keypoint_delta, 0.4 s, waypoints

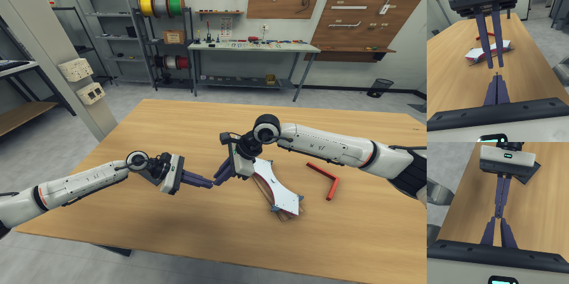R 16 453 277, -45 89 0, 0 0 100, 16. L -17 489 277, 85 53 1, 1 0 -100, 2. Base. Head 0 44. Camera 566, 0 69 72, 100 0 0

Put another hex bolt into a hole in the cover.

L500500500500500504500500495 B500500500
